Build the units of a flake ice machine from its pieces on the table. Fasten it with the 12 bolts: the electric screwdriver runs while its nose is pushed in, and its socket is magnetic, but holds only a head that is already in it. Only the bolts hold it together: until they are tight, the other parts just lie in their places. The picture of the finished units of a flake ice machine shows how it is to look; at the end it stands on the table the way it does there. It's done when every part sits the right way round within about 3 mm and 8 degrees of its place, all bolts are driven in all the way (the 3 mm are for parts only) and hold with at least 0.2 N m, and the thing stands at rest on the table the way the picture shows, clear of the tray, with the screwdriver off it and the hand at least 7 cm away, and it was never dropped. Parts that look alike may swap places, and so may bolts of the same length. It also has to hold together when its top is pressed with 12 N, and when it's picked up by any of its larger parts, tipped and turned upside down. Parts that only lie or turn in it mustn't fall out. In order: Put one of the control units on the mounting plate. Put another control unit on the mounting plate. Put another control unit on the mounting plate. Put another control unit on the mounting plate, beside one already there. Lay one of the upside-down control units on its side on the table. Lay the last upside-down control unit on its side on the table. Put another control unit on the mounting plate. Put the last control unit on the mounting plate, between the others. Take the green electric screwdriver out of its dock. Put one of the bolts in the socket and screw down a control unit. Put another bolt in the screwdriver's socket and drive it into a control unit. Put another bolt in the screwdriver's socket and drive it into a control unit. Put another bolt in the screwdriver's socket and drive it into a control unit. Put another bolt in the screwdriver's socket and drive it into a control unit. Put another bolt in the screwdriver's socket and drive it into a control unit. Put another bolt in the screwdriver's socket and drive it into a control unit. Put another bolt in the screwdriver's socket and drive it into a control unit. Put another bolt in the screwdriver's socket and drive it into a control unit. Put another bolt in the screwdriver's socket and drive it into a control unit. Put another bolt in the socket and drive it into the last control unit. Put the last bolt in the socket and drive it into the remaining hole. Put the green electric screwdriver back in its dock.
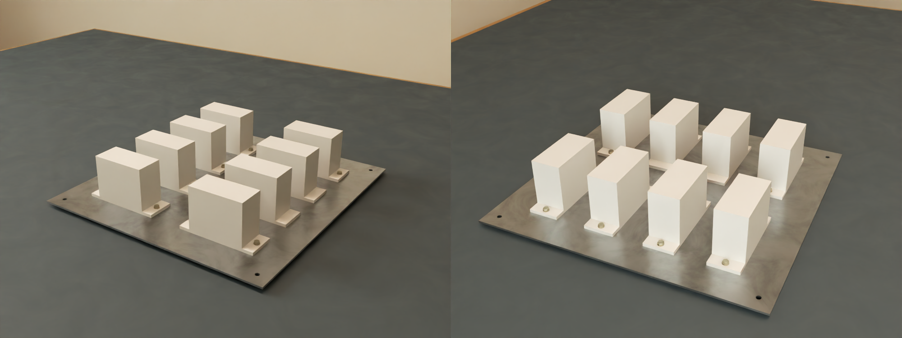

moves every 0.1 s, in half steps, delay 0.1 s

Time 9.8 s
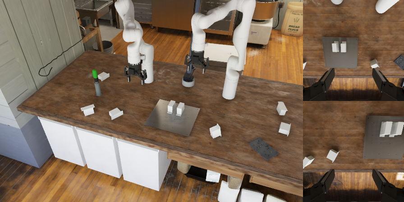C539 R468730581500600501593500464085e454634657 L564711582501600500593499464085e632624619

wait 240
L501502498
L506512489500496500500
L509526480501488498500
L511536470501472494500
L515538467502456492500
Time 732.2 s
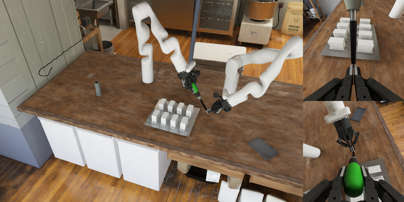C539 R561735568549586484441520422034e483636640 L586772559428566522529499596001e697668567

R500500500519532494500
R500500500516532495500
R502500501516530495500
R500500500516530495500
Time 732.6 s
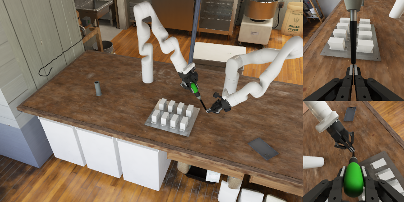C539 R562734568549586484426531441034e485635642 L586772559428566522529499596001e697668567

R498498499518530496500
R500498500518532496500
R500498500516532495500
R500498500516532495500 L501500498500500500500
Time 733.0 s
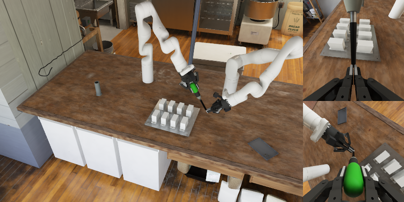C539 R562734568548586484416540463034e487635642 L586772559428566522529499596001e697668567

R500498500516532495500
R502498501516532495500
R501500498518530496500
R501500498518530496500
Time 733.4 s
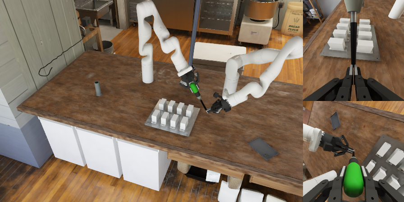C539 R562734568548586483412547489034e489635643 L586772559428566522529499596001e697668567

R501500498516532495500
R500502500516532495500 L500500500
R502500501516530495500
R502500501516530495500
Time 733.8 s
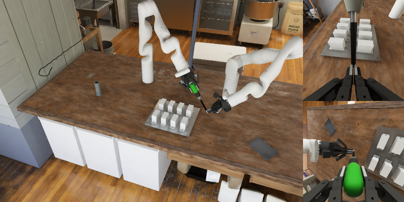C539 R563734567547587484414549514034e492634644 L586772559428566522529499596001e697668567

R500500500516530495500
R501498498513522498500
hold
hold
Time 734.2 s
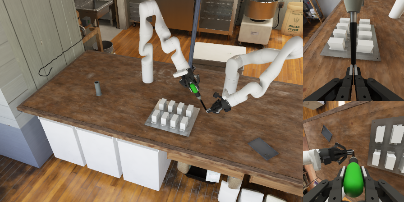C539 R563734567547587484420549535034e493634644 L586772559428566522529499596001e697668567

R500500500
hold
hold
hold
hold
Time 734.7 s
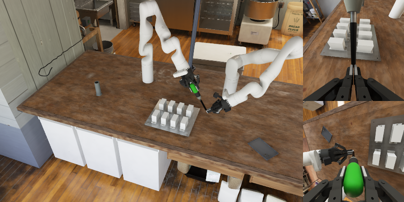C539 R563734567547587484420549534034e493634644 L586772559428566522529499596001e697668567

hold
hold
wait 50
L500500500500500500514
L500500500500500500505
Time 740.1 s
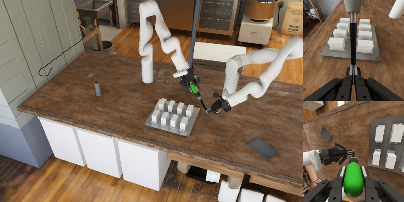C539 R563734567547587484420549534034e493634644 L586772559428566522529499596004e697668567

hold
hold
hold
hold
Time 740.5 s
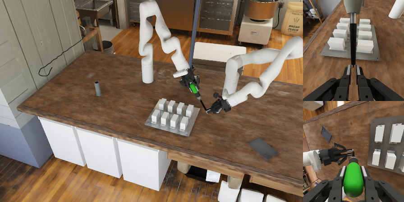C539 R563734567546587484420549534034e493634644 L586772559428566522529499596011e697668567

R499494502 L505500498
R494484508 L520500492
R492478516496496503500 L537502481
R494482524491482509500 L557504465504496497500
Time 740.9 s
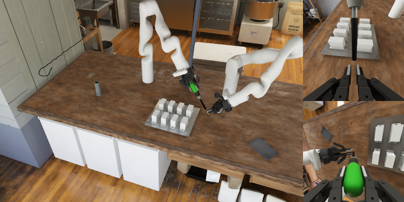C539 R562732568546587483419549533034e492633647 L590772557428566522528499596011e699668569

R502494530487466516500 L567506454510490494500
R504500531486454522500 L566508444524476485500
R504498527484448526500 L553508447535464478500
R505498525484444526500 L541506452539458473500
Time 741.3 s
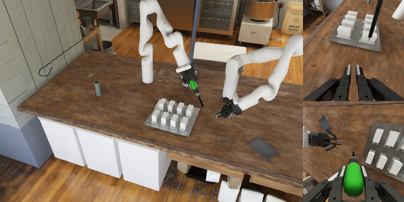C539 R562731575537592487408538502034e494632648 L602773547431569521512483598011e698665571

R505500525485444524500 L534506461539456473500
R503500524488444523500 L529506466536454474500
R504500527490442524500 L529506470536454476500
R504498527490442522500 L529504470534454475500
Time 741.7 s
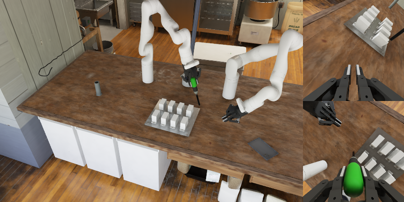C539 R562732581525596491410520461034e498633647 L609774539437576519476458587011e687657570

R504498527493442521500 L529504470531454476500
R504500527496442520500 L525502470528454477500
R506500528498442521500 L528504469527454478506
R505500525499442520500 L525504470527454478500
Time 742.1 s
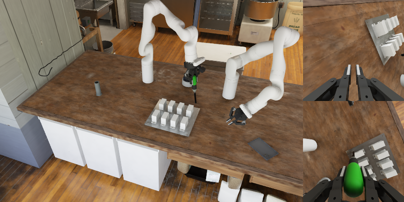C539 R562732586513599496433505426034e501635645 L615775533444582516442448563012e677652570

R506504523501446519500 L526506473525454479500
R505512525501456514500 L522504471523454478500
R504524527502468510500 L525504470522454480500
R500540518502484505500 L524502472522454480500
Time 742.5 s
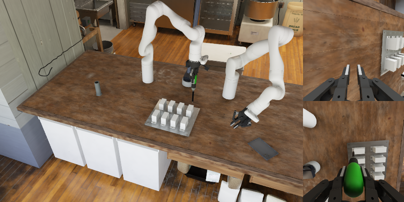C539 R562735592503600499460500408034e505637643 L620776526452586514419450529017e668649568

R497552510 L526504473522452480500
R498554504 L525504470519452481500
R501548498 L526506473518452483500
R501538498 L524504472517452482500
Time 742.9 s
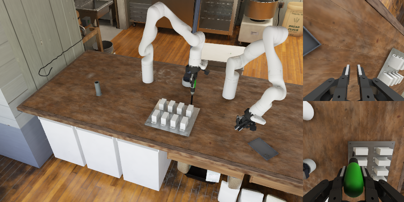C539 R562746593502600500462500408034e506639640 L626777520459590511409460492017e660648566

R500524500 L523504474517452482500
R500510500 L523504474514452482500
L525504475514452482500
L524504472514452482500
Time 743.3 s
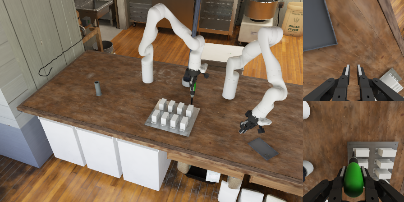C539 R562749593502600500462500408034e507639639 L631778515467594509414474456017e652648564

L524504472513450484500
L523506474511450483500
L523504474510450485500
L523504474508450484500
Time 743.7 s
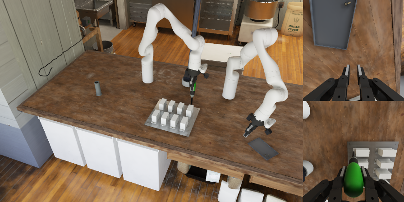C539 R562749593502600500462500408034e507639639 L636779510475597506434487426017e645649562

L527504474508450484500
L521502473508450486500
L526504473506448485500
L521504473506448485500
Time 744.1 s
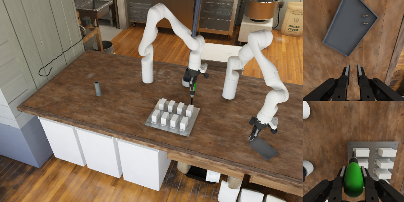C539 R562749593502600500462500408034e507639639 L642780504483598504465497406017e638651559

L523504474503448486500
L527502471503448486500
L529504468503448486500
L528506465500448487500
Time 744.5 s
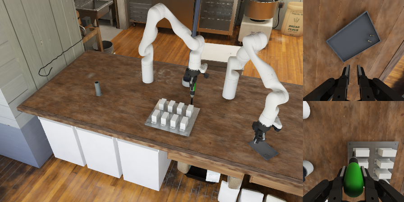C539 R562749593502600500462500408034e507639639 L647780498492600502502502400017e631655556

L531506462499448488500
L540512458499452488500
L540522458498462490500
L535534464498480495500
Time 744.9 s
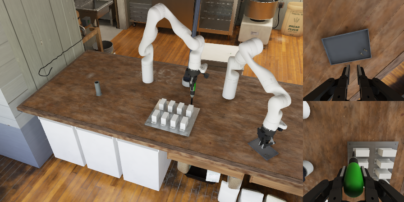C539 R562749593502600500462500408034e507639639 L654783490500600500536500407017e627662551

L525540475
L516536488
L505526496
L501512498
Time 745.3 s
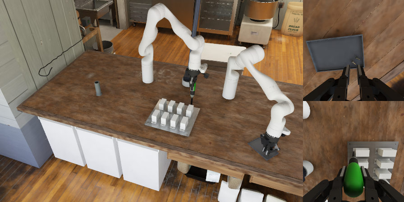C539 R562749593502600500462500408034e507639639 L658790487500600499538499407017e629667546

hold
hold
hold
hold
hold
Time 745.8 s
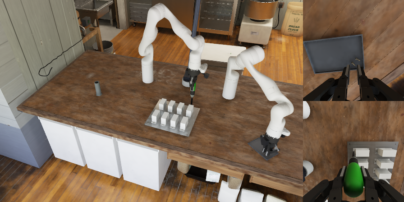C539 R562749593502600500462500408034e507639639 L658790487500600499538499407017e629668546

hold
hold
hold
hold
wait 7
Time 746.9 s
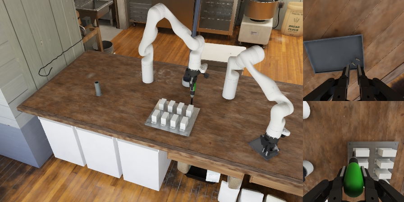C539 R562749593502600500462500408034e507639639 L658790487501600499538499407017e629667546

hold
hold
hold
hold
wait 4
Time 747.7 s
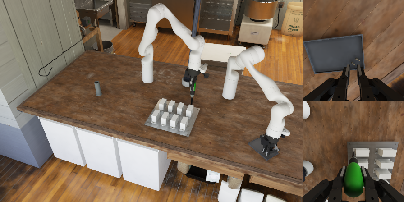C539 R562749593502600500462500408034e507639639 L658790487501600499538499407017e629667546

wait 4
R499500497
R500504496
R501506494
R501506494
R500506496
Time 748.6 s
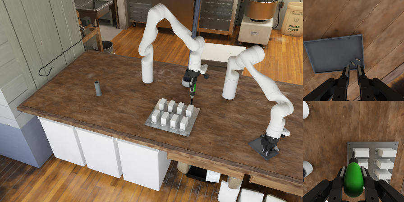C539 R562750592502600500462500408034e507640638 L658790487501600499538499407017e629667546

R500506500
R500504500
R500502500
R502502501
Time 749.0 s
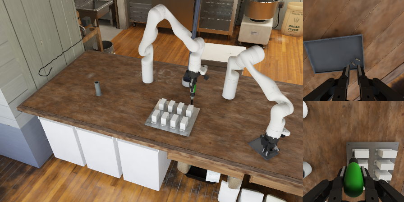C539 R562752591502600500462500408034e507641637 L658790487501600499538499407017e629667546

hold
R501500503
R499500502
R497502501
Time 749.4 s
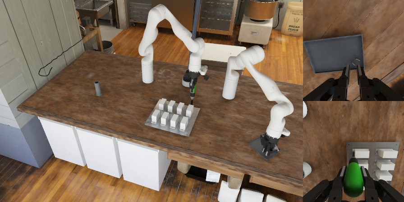C539 R562752592502600499462500408034e507640637 L658790487501600499538499407017e629667546

hold
R496502498
R499502497
hold
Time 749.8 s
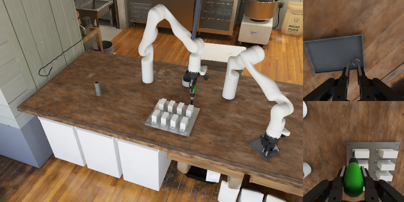C539 R562753591503600500462501408034e507641637 L658790487501600499538499407017e629667546

R502504496
R503502499
hold
R503502504
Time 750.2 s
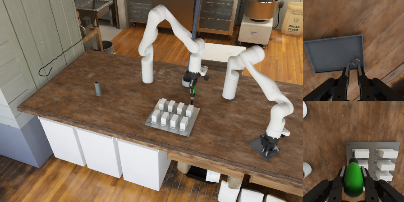C539 R562753591502600500462501408034e508641637 L658790487501600499538499407017e629667546

R502500505
R500500504
R498500504
R496500500
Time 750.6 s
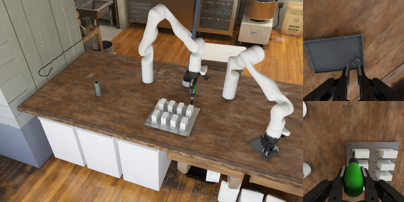C539 R562753592502600499462500408034e508640638 L658790487500600499538499407017e629667546

R496500500
R496500498
R498500495
R501500494
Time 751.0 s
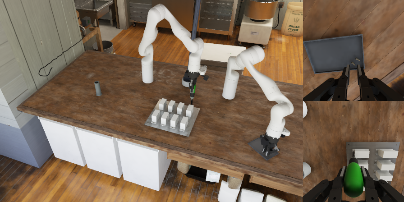C539 R562753591503600500462501408034e507640637 L658790487501600499538499407017e629667546

R503500495
R505500498
R505500503
R503500504
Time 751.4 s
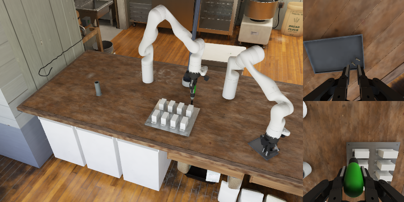C539 R563753591501600500462501408034e508641636 L658790487501600499538499407017e629667546

R499500502
R497500501
hold
hold
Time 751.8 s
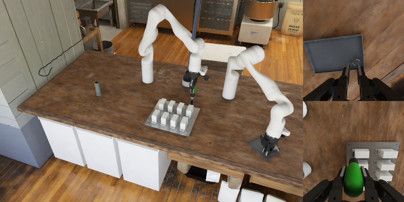C539 R562753591502600499462500408034e507641637 L658790487500600499538499407017e629667546

R500500500
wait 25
R500504500
R500508500
hold
hold
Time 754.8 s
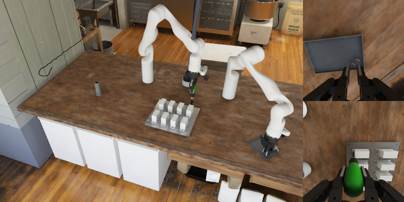C539 R562753591502600500462500408034e508641637 L658790487501600499538499407017e629667546

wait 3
R500508500
R500510500
hold
hold
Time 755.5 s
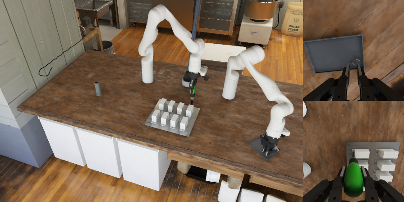C539 R562753591502600500462500408034e508641637 L658790487501600499538499407017e629667546

R499510502
hold
R500512500
R500510500
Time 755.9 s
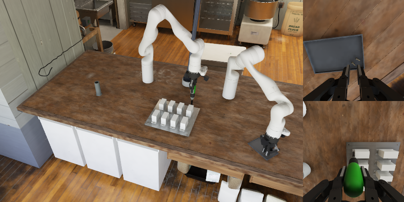C539 R562753591502600500462500408034e508641637 L658790487501600499538499407017e629667546

hold
R499510502
hold
hold
